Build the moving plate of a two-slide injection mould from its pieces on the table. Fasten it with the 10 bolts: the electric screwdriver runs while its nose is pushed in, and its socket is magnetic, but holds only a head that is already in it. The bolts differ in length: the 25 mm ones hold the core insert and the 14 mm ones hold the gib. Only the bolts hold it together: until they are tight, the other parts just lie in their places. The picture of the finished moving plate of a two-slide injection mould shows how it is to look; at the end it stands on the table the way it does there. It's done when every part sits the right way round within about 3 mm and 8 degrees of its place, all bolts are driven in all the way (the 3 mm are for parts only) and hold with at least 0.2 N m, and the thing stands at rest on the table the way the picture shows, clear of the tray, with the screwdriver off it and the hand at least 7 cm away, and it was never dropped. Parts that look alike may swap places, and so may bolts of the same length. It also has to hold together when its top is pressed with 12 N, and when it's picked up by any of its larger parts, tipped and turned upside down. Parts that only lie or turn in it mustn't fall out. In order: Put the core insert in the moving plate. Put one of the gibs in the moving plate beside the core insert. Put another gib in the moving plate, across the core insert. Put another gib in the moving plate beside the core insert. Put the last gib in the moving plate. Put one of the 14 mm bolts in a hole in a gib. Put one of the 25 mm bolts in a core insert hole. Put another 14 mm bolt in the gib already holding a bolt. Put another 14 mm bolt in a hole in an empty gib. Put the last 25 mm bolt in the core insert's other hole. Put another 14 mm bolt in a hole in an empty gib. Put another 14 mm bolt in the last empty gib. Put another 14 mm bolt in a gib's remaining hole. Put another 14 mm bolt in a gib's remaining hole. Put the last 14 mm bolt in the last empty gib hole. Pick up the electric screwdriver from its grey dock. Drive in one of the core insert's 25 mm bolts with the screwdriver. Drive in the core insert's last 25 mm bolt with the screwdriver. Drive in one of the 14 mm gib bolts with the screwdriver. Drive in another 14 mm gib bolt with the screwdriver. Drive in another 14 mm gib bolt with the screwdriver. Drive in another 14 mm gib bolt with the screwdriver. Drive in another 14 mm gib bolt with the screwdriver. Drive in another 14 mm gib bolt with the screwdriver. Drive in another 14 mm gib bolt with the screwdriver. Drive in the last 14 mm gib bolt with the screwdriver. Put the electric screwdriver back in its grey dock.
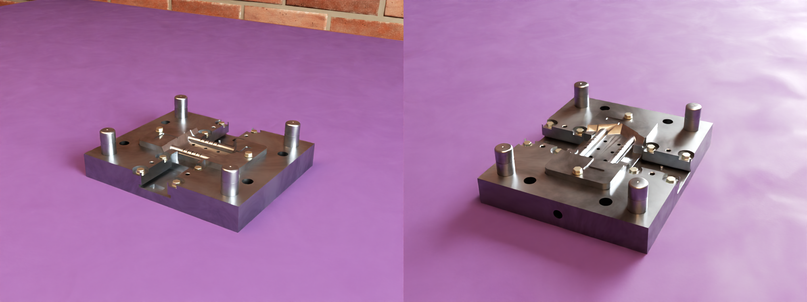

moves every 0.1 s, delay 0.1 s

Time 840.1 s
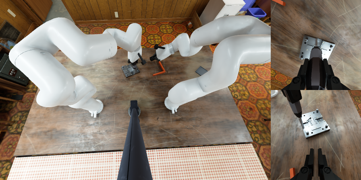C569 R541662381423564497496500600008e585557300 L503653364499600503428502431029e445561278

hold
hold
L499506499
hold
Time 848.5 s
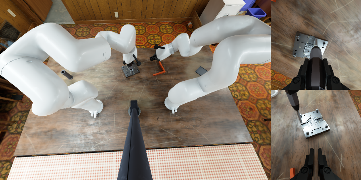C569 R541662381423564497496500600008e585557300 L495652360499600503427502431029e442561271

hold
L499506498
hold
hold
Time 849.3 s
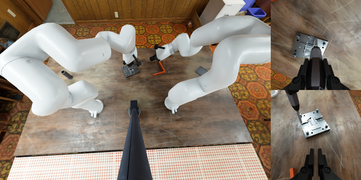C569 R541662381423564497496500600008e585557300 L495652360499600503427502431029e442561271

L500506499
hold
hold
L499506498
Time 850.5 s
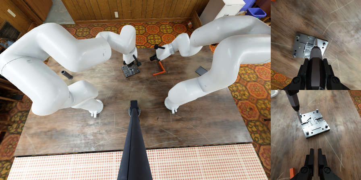C569 R541662381423564497496500600008e585557300 L495652360499600504427502431029e442561271

L499506499
hold
hold
hold
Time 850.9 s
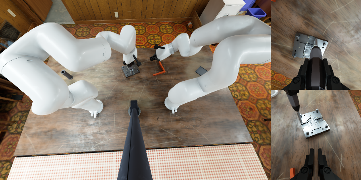C569 R541662381423564497496500600008e585557300 L495653360499600503427502431029e442561271

hold
hold
hold
hold
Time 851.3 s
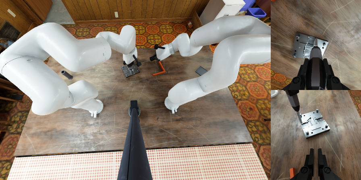C569 R541662381423564497496500600008e585557300 L495653360499600503427502431029e442561271

L499505499
hold
hold
L499505499
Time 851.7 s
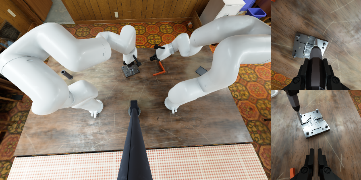C569 R541662381423564497496500600008e585557300 L495653360499600503427502431029e442561271

hold
hold
hold
L499505499
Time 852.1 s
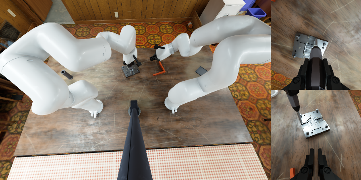C569 R541662381423564497496500600008e585557300 L495653360499600503427502431029e442561271

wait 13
L499504499
L499502499
L499499499
L499497500
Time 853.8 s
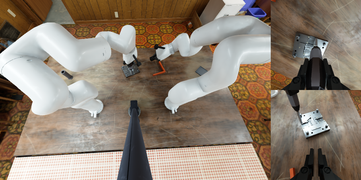C569 R541662381423564497496500600008e585557300 L495652360499600503427502431029e442561271

L500495500
L500492501e504502495
L500488502500500501500
L498490504500500501500
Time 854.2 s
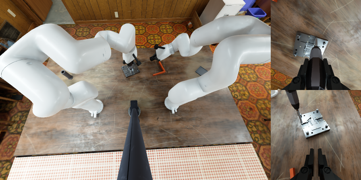C569 R541662381423564497496500600008e585557300 L495649361499600503427502431029e443561269

L496493509
L495496512
L495499512
L496501509
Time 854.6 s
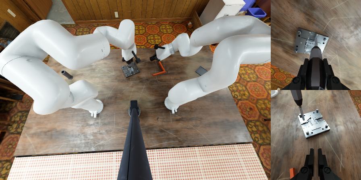C569 R541662381423564497496500600008e585557300 L492648365499600504428502431029e442560273

L498502504
L500502502
hold
L499500500
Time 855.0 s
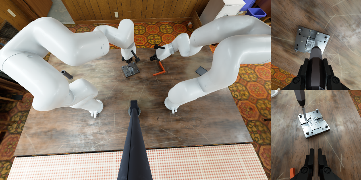C569 R541662381423564497496500600008e585557300 L492649366499600504428502431029e441560275

hold
hold
hold
hold
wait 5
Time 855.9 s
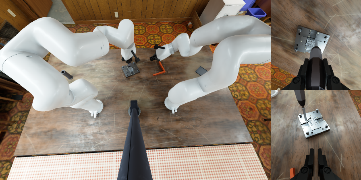C569 R541662381423564497496500600008e585557300 L492649366499600504428502431029e441560274

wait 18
L500500501
L500501502
hold
L500501500
L500502500
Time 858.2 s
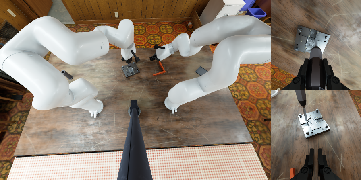C569 R541662381423564497496500600008e585557300 L492649367499600504428502431029e441560275

L499503499
L499503500
L499504500
L499503500
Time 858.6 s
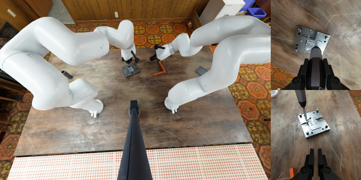C569 R541662381423564497496500600008e585557300 L492651367499600504427502431029e441560276

L499504499
L499505499
L499505499
hold
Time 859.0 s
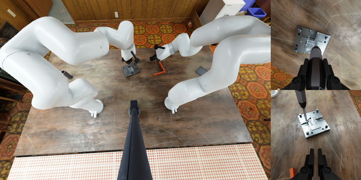C569 R541662381423564497496500600008e585557300 L492651367499600504427502431029e441560276

L499505498
L499506498
hold
L499506499
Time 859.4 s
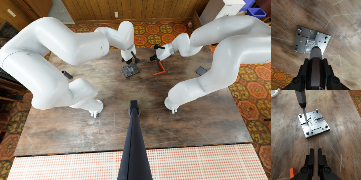C569 R541662381423564497496500600008e585557300 L492652366499600504427502431029e441560276

hold
hold
hold
L498505498
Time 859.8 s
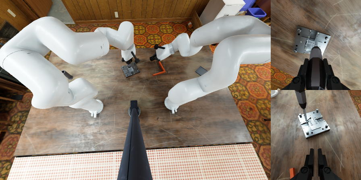C569 R541662381423564497496500600008e585557300 L492652367499600504427502431029e441560276

hold
hold
L499505498
L499506498
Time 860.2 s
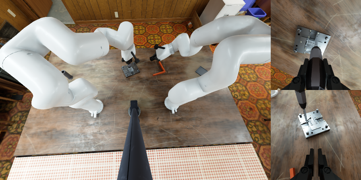C569 R541662381423564497496500600008e585557300 L492652366499600504427502431029e441560276

hold
hold
hold
hold
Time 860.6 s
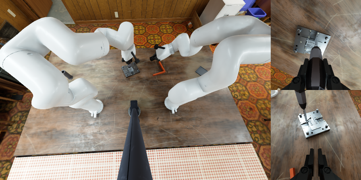C569 R541662381423564497496500600008e585557300 L492652366499600504427502431029e441560276

hold
hold
hold
L499506499
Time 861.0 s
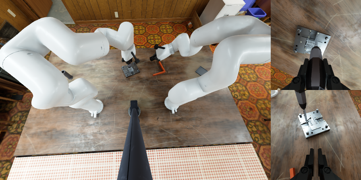C569 R541662381423564497496500600008e585557300 L492652366499600504427502431029e441560276

hold
hold
hold
hold
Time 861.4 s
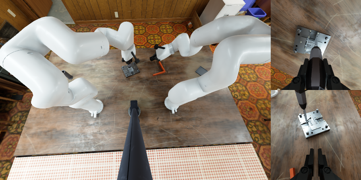C569 R541662381423564497496500600008e585557300 L492652367499600504428502431029e441560277

hold
hold
hold
L499506498
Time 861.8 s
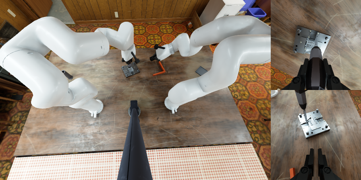C569 R541662381423564497496500600008e585557300 L492652367499600504427502431029e441560277

hold
hold
hold
hold
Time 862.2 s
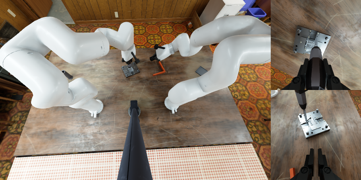C569 R541662381423564497496500600008e585557300 L492653367499600504428502431029e441560277

hold
hold
hold
L498505498
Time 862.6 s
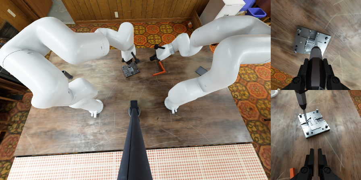C569 R541662381423564497496500600008e585557300 L492653366499600504428502431029e441560277

hold
hold
L499506498
hold
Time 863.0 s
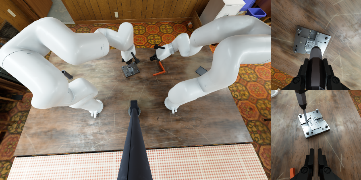C569 R541662381423564497496500600008e585557300 L492653366499600504427502431029e441560276

L499505499
hold
hold
hold
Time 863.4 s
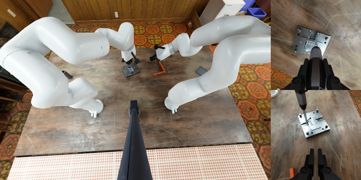C569 R541662381423564497496500600008e585557300 L492653367499600504428502431029e440560277

hold
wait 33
L499503499
L499501499
L500498500
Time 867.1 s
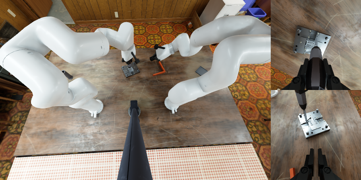C569 R541662381423564497496500600008e585557300 L492652367499600504428502431029e440560277

L500496500501500500500
L500495500e504502495
L500491501
L500488503500500501500
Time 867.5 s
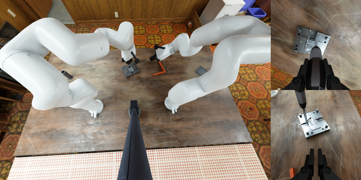C569 R541662381423564497496500600008e585557300 L492650367499600504428502431029e441560275

L498491505
L496494509
L493496515
L492498519501500500500e496498516
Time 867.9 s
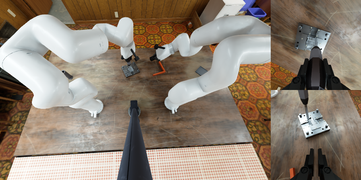C569 R541662381423564497496500600008e585557300 L490648371498600504427501431029e440559278

L491500520
L491500520
L491500518e494499516
L495501511
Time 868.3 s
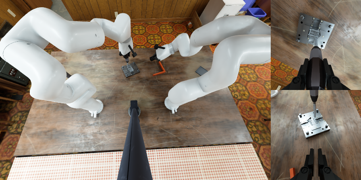C569 R541662381423564497496500600008e585557300 L486648379498600505428502431029e437559286

L499501505
L499501503
hold
L500501500
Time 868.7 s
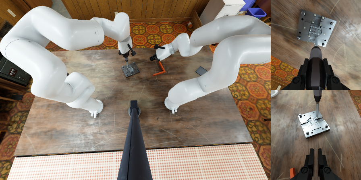C569 R541662381423564497496500600008e585557300 L485649380498600505427502431029e437559287

hold
hold
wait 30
L501500500
L501501500
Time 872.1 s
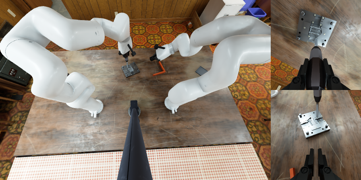C569 R541662381423564497496500600008e585557300 L485649380498600505427502431029e438559287

L501501500
L500502500
L500502499
L500502499
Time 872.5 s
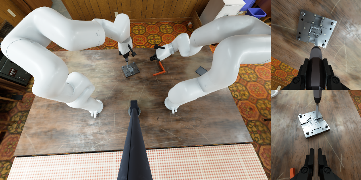C569 R541662381423564497496500600008e585557300 L486650380498600505427502431029e438559287

L500503499
L500505499
L499506499
L498506499
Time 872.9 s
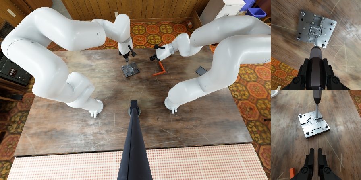C569 R541662381423564497496500600008e585557300 L486650380498600505427502431029e438559287

L498506498
L498507498
L498507499
L498507500
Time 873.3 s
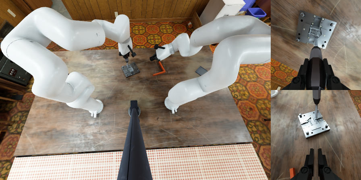C569 R541662381423564497496500600008e585557300 L486651380498600505427502431029e438559287

L499507499
hold
L499505499
L499506499
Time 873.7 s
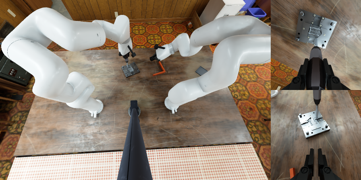C569 R541662381423564497496500600008e585557300 L485652380498600505427502431029e438559287

hold
hold
hold
hold
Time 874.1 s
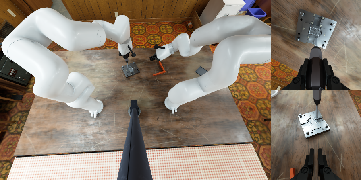C569 R541662381423564497496500600008e585557300 L485652380498600505427502431029e439559287

hold
L500506500
hold
hold
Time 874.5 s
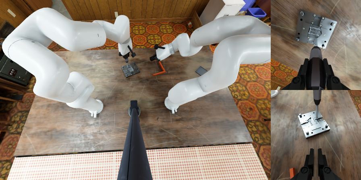C569 R541662381423564497496500600008e585557300 L485652380498600504427502431029e439559287

hold
hold
hold
hold
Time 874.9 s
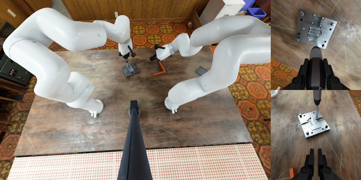C569 R541662381423564497496500600008e585557300 L485652380498600505427502431029e439559287

hold
hold
L500506499
hold
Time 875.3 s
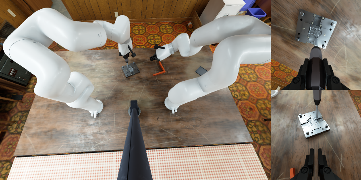C569 R541662381423564497496500600008e585557300 L485652380498600505427502431029e439559287

hold
L499506499
hold
L499507499
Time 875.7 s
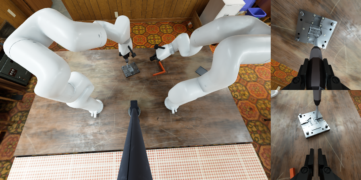C569 R541662381423564497496500600008e585557300 L485652380498600505427502431029e439559287

hold
hold
hold
hold
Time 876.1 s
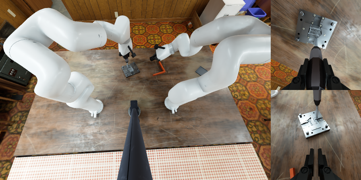C569 R541662381423564497496500600008e585557300 L485652380498600505427502431029e440559287

hold
hold
hold
L499506500
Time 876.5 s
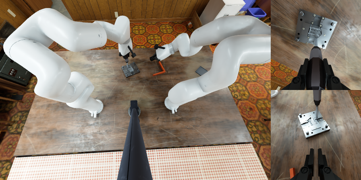C569 R541662381423564497496500600008e585557300 L485653380498600505427502431029e440559287

hold
L499506499
hold
L499506499
